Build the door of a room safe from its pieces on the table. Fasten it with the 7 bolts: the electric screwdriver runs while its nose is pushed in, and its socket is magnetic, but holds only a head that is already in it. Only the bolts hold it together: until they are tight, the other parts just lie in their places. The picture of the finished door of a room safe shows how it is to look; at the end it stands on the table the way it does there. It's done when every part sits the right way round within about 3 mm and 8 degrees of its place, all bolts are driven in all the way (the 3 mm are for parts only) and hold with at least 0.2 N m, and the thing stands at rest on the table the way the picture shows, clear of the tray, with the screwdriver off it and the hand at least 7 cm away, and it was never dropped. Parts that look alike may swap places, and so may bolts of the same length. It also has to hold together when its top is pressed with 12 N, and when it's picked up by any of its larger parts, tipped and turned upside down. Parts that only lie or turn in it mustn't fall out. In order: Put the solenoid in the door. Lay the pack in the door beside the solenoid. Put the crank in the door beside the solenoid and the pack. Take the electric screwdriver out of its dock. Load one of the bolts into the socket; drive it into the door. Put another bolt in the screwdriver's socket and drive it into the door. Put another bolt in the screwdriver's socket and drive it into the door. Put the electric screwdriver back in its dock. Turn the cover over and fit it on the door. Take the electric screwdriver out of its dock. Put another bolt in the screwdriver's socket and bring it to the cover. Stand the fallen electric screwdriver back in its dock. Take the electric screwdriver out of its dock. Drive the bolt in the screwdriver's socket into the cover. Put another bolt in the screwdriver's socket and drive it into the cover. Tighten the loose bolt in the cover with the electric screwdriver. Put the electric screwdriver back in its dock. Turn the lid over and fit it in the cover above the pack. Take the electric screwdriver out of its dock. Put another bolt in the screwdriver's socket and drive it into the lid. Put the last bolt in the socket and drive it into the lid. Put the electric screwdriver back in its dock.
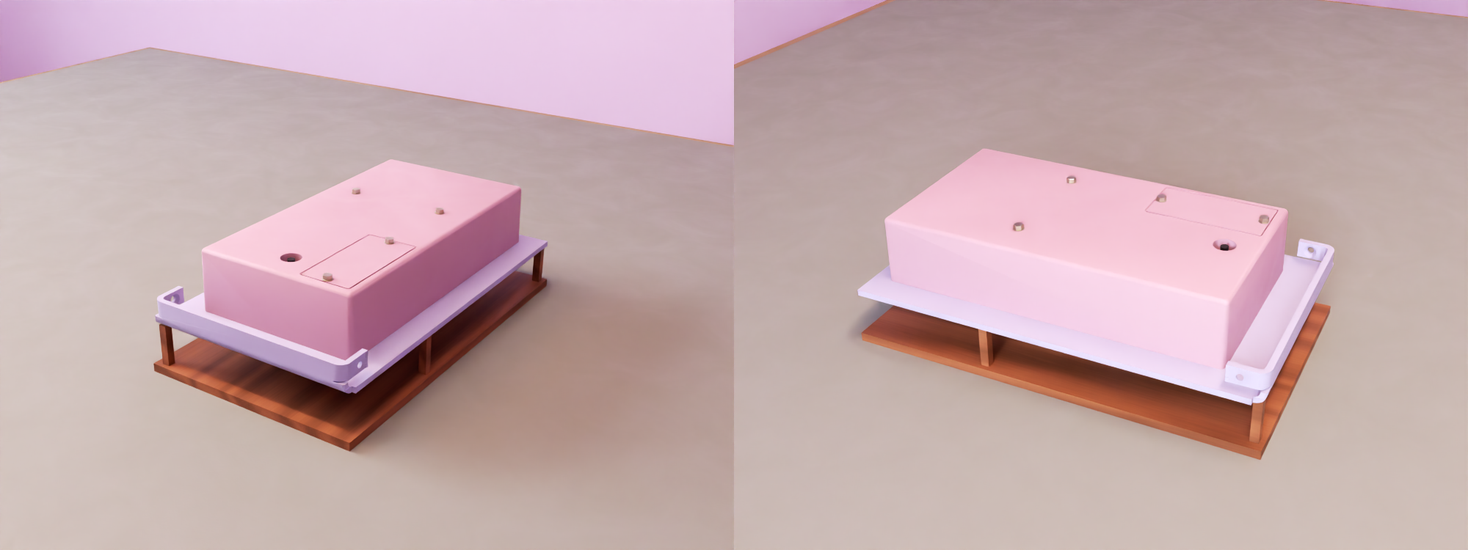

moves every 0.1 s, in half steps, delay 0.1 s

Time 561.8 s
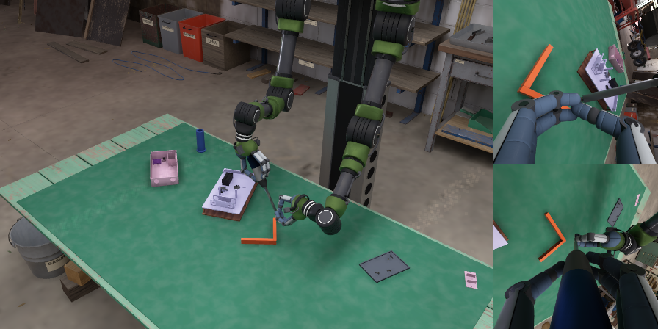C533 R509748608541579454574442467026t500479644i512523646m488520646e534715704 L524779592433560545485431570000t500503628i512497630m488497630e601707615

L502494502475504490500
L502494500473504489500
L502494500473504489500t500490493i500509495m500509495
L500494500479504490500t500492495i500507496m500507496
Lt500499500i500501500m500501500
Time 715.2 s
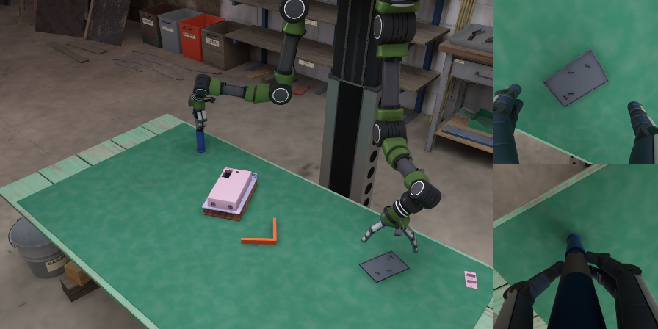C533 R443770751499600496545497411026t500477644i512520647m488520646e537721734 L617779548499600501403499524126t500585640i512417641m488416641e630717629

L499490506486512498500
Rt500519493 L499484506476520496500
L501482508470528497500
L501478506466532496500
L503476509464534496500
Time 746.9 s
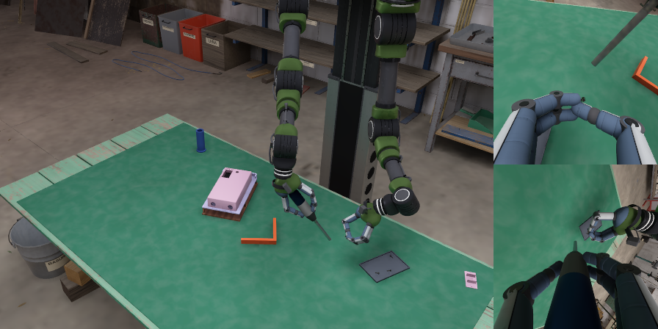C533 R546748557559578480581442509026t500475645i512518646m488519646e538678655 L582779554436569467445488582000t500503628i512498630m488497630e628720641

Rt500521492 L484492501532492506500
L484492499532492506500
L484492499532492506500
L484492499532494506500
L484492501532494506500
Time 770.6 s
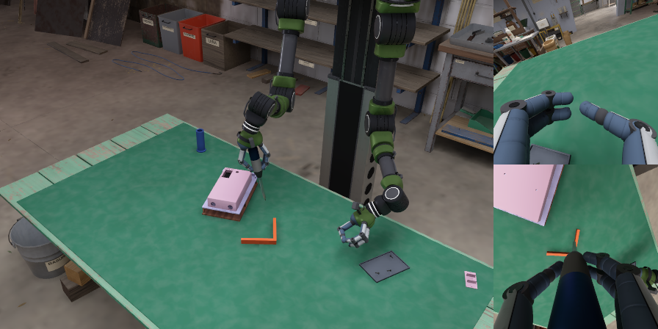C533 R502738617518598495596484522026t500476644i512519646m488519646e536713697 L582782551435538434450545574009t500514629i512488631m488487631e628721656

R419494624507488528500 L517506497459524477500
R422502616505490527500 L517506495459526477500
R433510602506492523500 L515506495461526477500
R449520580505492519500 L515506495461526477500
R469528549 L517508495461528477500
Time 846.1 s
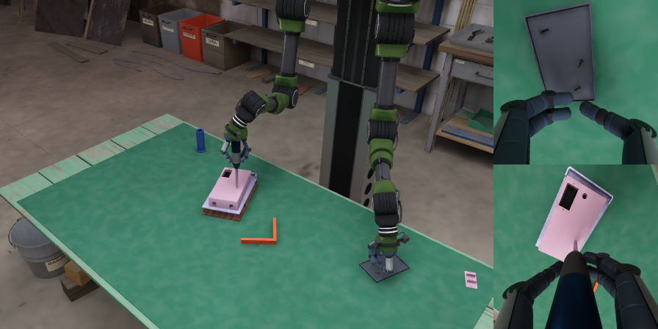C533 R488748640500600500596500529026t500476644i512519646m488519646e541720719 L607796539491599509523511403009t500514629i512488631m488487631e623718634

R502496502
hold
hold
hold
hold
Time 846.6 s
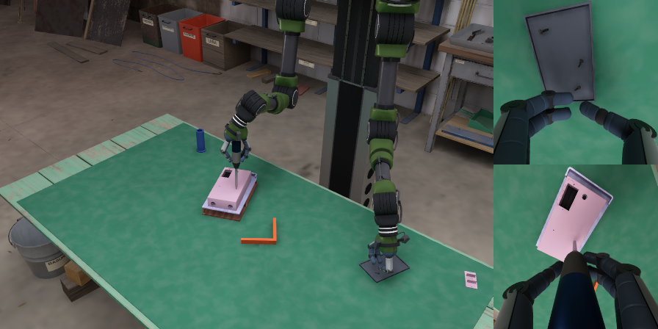C533 R488748640500600500596500529026t500476644i512519646m488519646e541720719 L607796539491599509523511403009t500514629i512488631m488487631e623718634

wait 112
Rt500520493
hold
hold
hold
hold
hold
hold
hold
hold
hold
hold
hold
hold
hold
hold
hold
hold
hold
hold
hold
hold
hold
hold
hold
hold
hold
hold
Ri500482493
hold
hold
hold
hold
hold
hold
hold
hold
hold
hold
hold
hold
hold
hold
hold
hold
hold
hold
hold
hold
hold
hold
hold
hold
hold
hold
hold
hold
hold
hold
hold
hold
hold
hold
hold
hold
hold
hold
hold
hold
hold
hold
hold
hold
hold
hold
hold
hold
hold
hold
hold
hold
hold
hold
hold
hold
hold
hold
hold
hold
hold
hold
hold
hold
hold
R500498502
R500502502
R500504502
R502506502
R502506502
R502504502
R500496502
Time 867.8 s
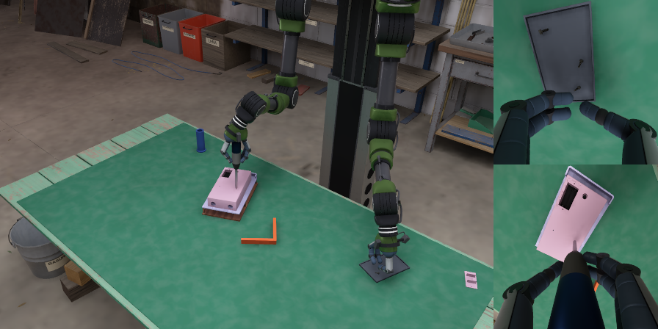C533 R488749640499600500596501529026t500476644i512519646m488519646e541720719 L607796539491599509523511403009t500514629i512488631m488487631e623718634

hold
R500496502
hold
hold
hold
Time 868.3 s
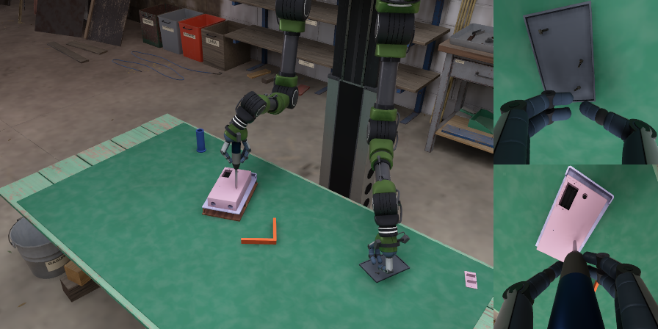C533 R488749640500600500596500529026t500476644i512519646m488519646e541720719 L607796539491599509523511403009t500514629i512488631m488487631e623718634

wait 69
Rm500483493
hold
hold
hold
hold
hold
hold
hold
hold
hold
hold
hold
hold
hold
hold
hold
R500498500
R498498498
hold
R500498500
R501498506
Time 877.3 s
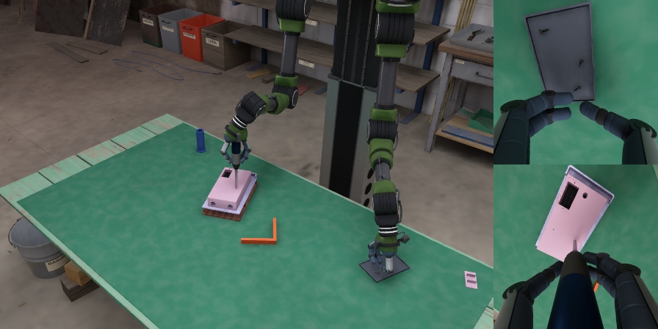C533 R488749639500600500596500529026t500476644i512519646m488519646e541720719 L607796539491599509523511403009t500514629i512488631m488487631e623718634

R504498511
R506498513
hold
R497498504
R494498499
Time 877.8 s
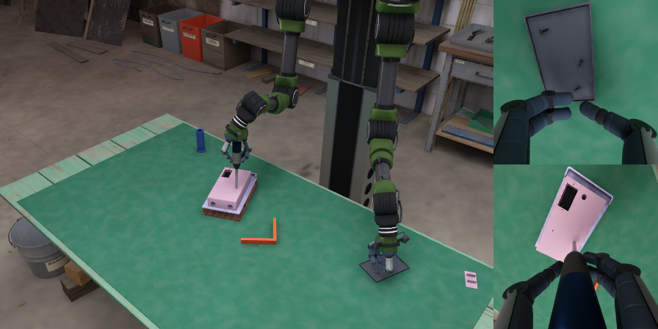C533 R488749641499600500596501529026t500476644i512519646m488519646e541720720 L607796539491599509523511403009t500514629i512488631m488487631e623718634

R491498496
R496498497
R502498498m500484494
R510498502
R513498504
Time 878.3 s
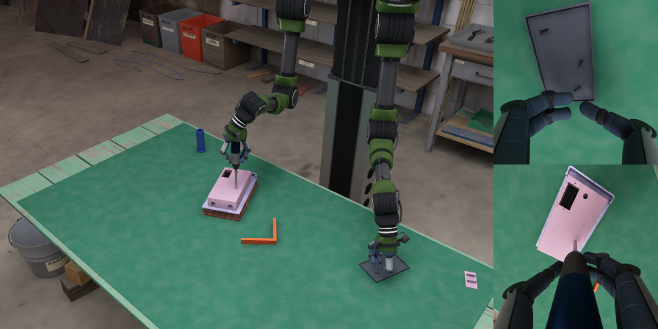C533 R488749640500600500596500529026t500476644i512519646m488519646e541720719 L607796539491599509523511403009t500514629i512488631m488487631e623718634

R509498506
R501498506
R493498507
R489498506
R493498503
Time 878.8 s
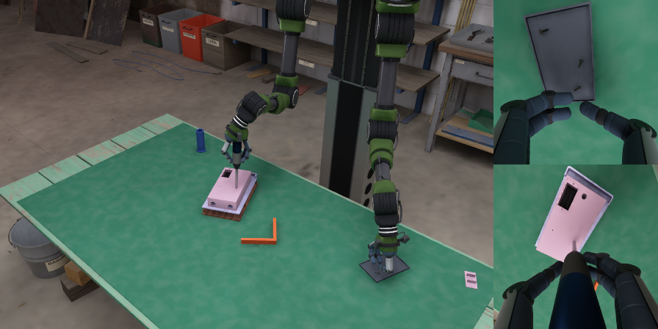C533 R487749640499600500596501529026t500476644i512519646m488519646e541720720 L607796539491599509523511403009t500514629i512488631m488487631e623718634

R498498498
R505498495
R507498493
R506498499
R503498507
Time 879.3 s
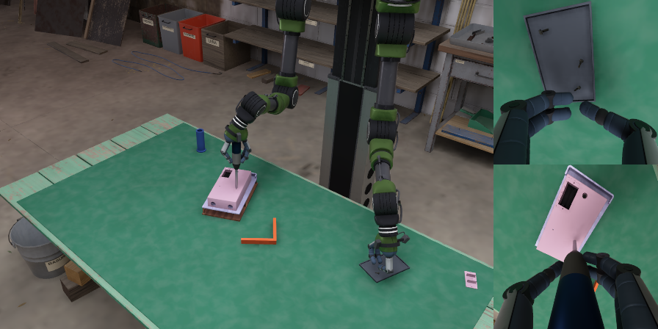C533 R488749639499600500596500529026t500476644i512519646m488519646e541720719 L607796539491599509523511403009t500514629i512488631m488487631e623718634

R498498512
R495498515
hold
R499498504
R500498498
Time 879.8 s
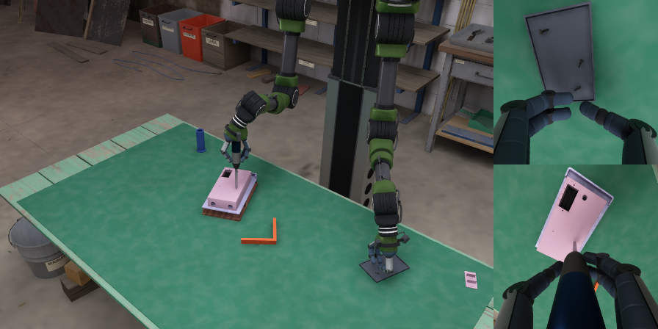C533 R488749641500600500596501529026t500476644i512519646m488519646e541720720 L607796539491599509523511403009t500514629i512488631m488487631e623718634

R501498496
R500500498
R500502500
R500504502
R500506502
R500508502
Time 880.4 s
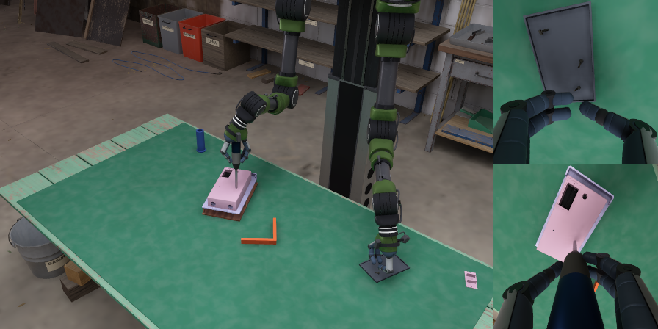C533 R488749640499600500596501529026t500476644i512519646m488519646e541720719 L607796539491599509523511403009t500514629i512488631m488487631e623718634

hold
R502506502
R501506504
hold
hold
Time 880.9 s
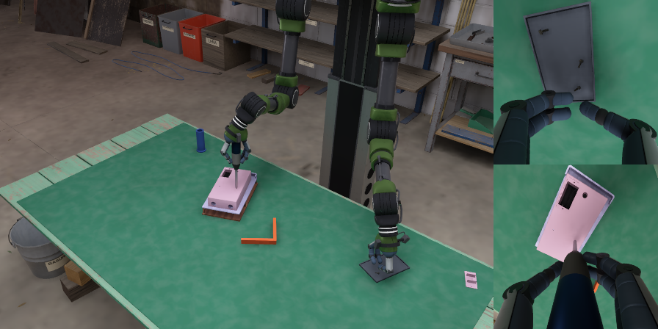C533 R488750640499600500596501529026t500476644i512518646m488519646e541720719 L607796539491599509523511403009t500514629i512488631m488487631e623718634

hold
hold
hold
R500500502i500483494
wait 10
R500498502
R500496502
R500492502
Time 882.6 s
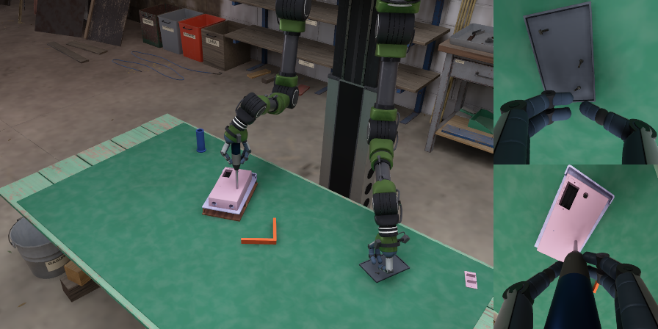C533 R488750640500600500596500529026t500476645i512518646m488519646e541720719 L607796539491599509523511403009t500514629i512488631m488487631e623718634

hold
R500492502
hold
hold
hold
hold
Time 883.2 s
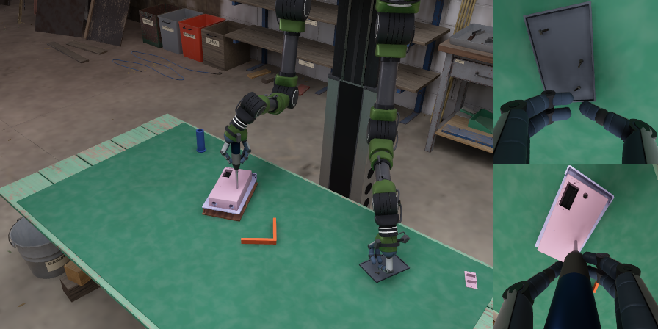C533 R488750640500600500596500529026t500476645i512519646m488519646e541720719 L607796539491599509523511403009t500514629i512488631m488487631e623718634

hold
hold
hold
hold
hold
hold
hold
hold
hold
hold
hold
hold
hold
hold
hold
hold
hold
Rt500521492
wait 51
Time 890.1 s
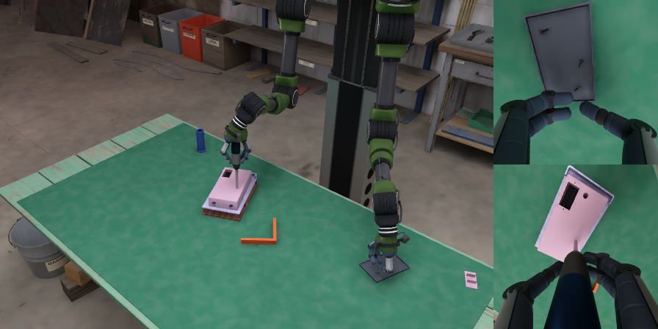C533 R488750640500600500596500529026t500476645i512519646m488519646e541720719 L607796539491599509523511403009t500514629i512488631m488487631e623718634

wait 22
R500494502
hold
R500492502
R501492504
R501490504
hold
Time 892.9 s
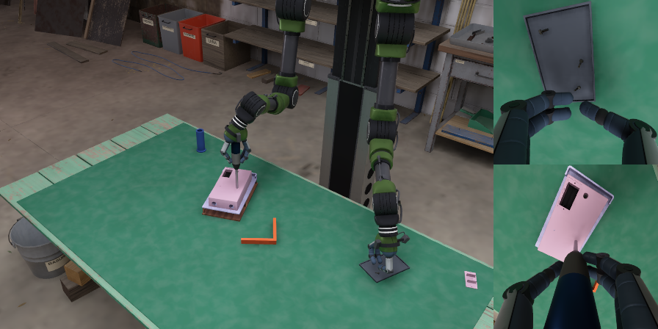C533 R488749640500600500596500529026t500476645i512519646m488519646e541720719 L607796539491599509523511403009t500514629i512488631m488487631e623718634

R500492502
R500492502
R500492502
R500492502
hold
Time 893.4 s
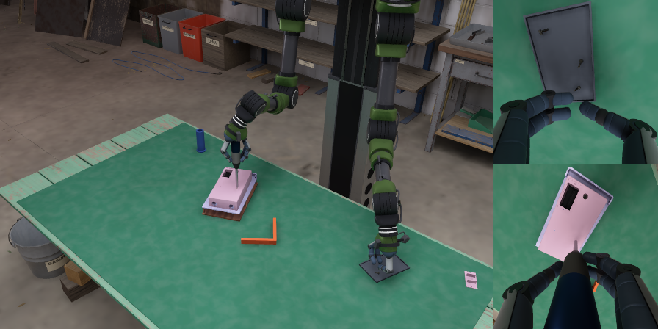C533 R488748640500600500596500529026t500476645i512519646m488519646e541720719 L607796539491599509523511403009t500514629i512488631m488487631e623718634

hold
hold
hold
hold
hold
hold
hold
hold
hold
hold
hold
hold
hold
Rm500485494
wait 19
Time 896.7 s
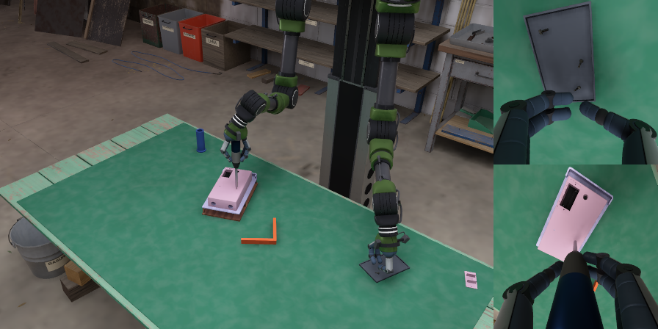C533 R488748640500600500596500529026t500476645i512519646m488519646e541720719 L607796539491599509523511403009t500514629i512488631m488487631e623718634

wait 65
R500496502
R498496500
hold
hold
hold
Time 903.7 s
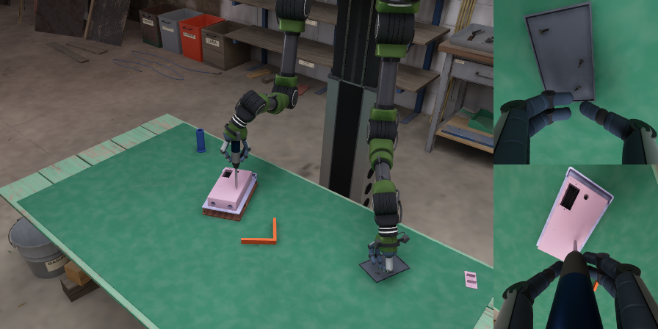C533 R487748640500600500596500529026t500476644i512519646m488519646e540720718 L607796539491599509523511403009t500514629i512488631m488487631e623718634

R501496504
R503498505
R505498507
R503500505
hold
R502500502
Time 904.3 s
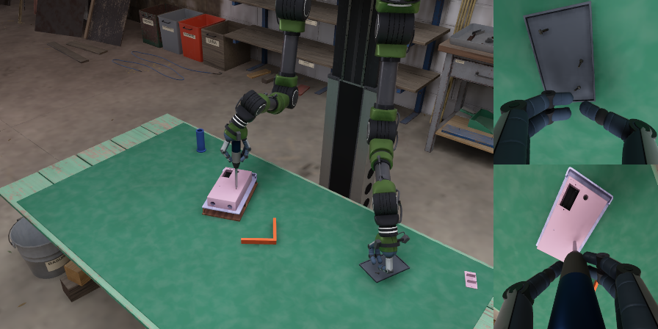C533 R488748640500600500596500529026t500476644i512519646m488519646e541720719 L607796539491599509523511403009t500514629i512488631m488487631e623718634

R501502504
R501504504
R501506504
hold
R502502502
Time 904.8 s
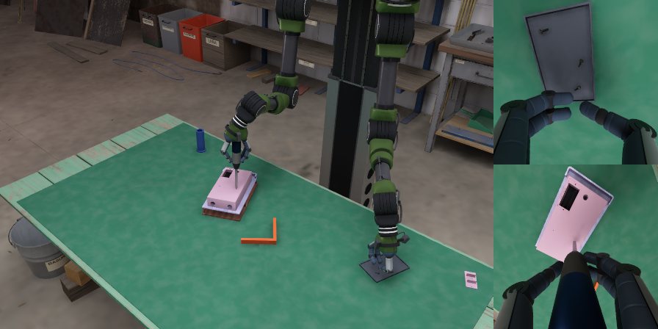C533 R488749640499600500596501529026t500476644i512519646m488519646e541720720 L607796539491599509523511403009t500514629i512488631m488487631e623718634

R500496502
R500496502
hold
hold
hold
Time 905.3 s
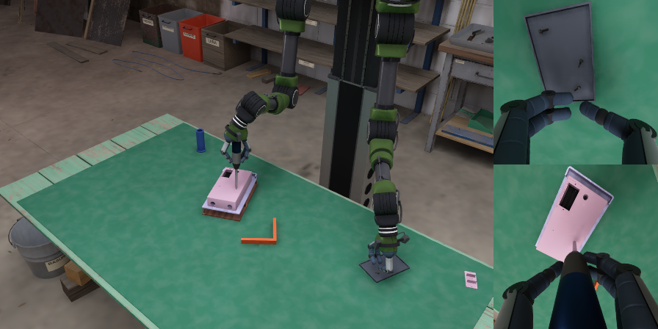C533 R488749640500600500596500529026t500476644i512519646m488519646e541720719 L607796539491599509523511403009t500514629i512488631m488487631e623718634

hold
hold
hold
hold
hold
hold
hold
hold
hold
hold
hold
hold
hold
hold
hold
hold
Ri500482493
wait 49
Ri500481493
hold
hold
hold
hold
hold
hold
hold
hold
hold
hold
hold
hold
hold
hold
hold
hold
hold
hold
hold
R502498502
R504498501
R507498497
R509498495
hold
R504498499t500520493
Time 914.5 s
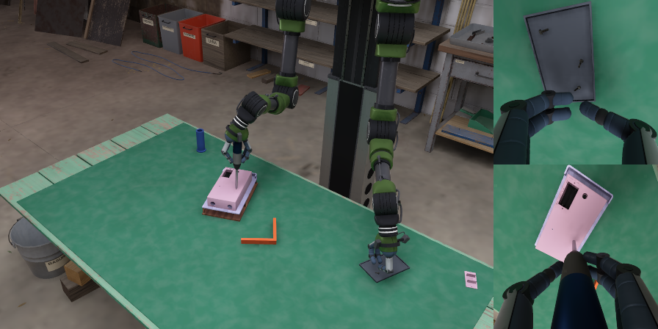C533 R489749639499600500596501529026t500476644i512519646m488519646e541720719 L607796539491599509523511403009t500514629i512488631m488487631e623718634

hold
R502498502
hold
hold
hold
hold
hold
hold
hold
hold
hold
Ri500481492
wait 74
Rt500519493
hold
hold
R499498504
R497498506
R495498507
R495498507
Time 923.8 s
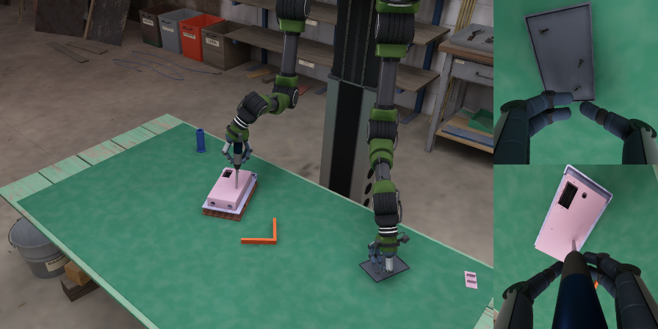C533 R489749640499600500596501529026t500476644i512519646m488519646e541720719 L607796539491599509523511403009t500514629i512488631m488487631e623718634

R494498509
R494498509
R492498509
R492498509
hold
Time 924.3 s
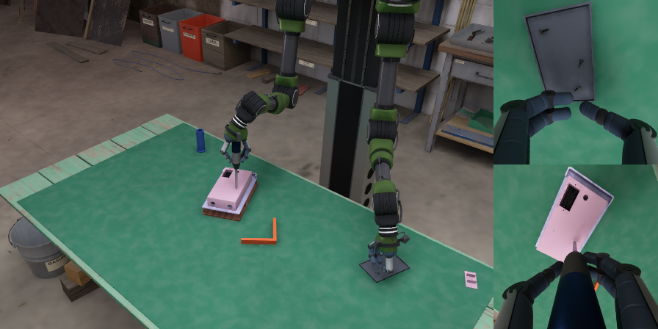C533 R487749641500600500596500529026t500476644i512519646m488519646e541720720 L607796539491599509523511403009t500514629i512488631m488487631e623718634

hold
Ri500481492
R499498504m500485495
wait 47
Ri500480492
hold
hold
hold
hold
hold
hold
hold
hold
hold
hold
hold
hold
hold
hold
hold
hold
hold
hold
hold
hold
hold
hold
hold
hold
hold
hold
hold
hold
hold
hold
hold
hold
hold
hold
hold
hold
hold
hold
hold
hold
hold
hold
hold
hold
hold
Ri500480491
R500498498
R501498496
R499498492
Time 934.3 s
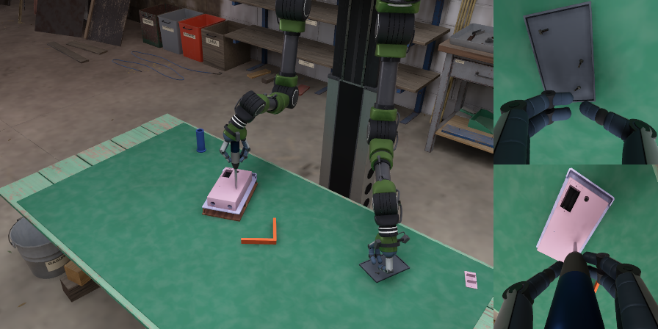C533 R487749641500600500596500529026t500476644i512518646m488519646e541720720 L607796539491599509523511403009t500514629i512488631m488487631e623718634

R499498492t500520493
R497498491
R497498491
Ri500481492
hold
